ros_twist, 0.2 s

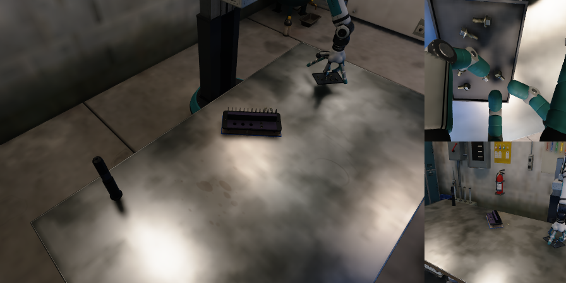R 674 69 23, 0 -1 -100, 1 100 -1, 32, tips 0 -24 133, 113 -37 129, 14 19 133, -14 19 133, -113 -37 129. Base. Camera 1110 -1314 973, -45 46 -76, 72 69 -1

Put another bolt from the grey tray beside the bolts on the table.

twist: {linear: {x: -0.001, y: 0.006, z: -0.022}, angular: {x: 0.06, y: 0.00, z: -0.09}}
gripper: {position: 0.027}
thumb: {thumb_x: 0.000, thumb_y: 0.005, thumb_z: -0.010}
index: {index_x: -0.026, index_y: 0.011, index_z: 0.026}
middle: {middle_x: 0.001, middle_y: -0.004, middle_z: -0.010}
ring: {ring_x: 0.003, ring_y: -0.004, ring_z: -0.010}
little: {little_x: 0.030, little_y: 0.010, little_z: 0.025}
cmd_vel: {linear: {x: 0.000, y: 0.000}, angular: {z: 0.00}}
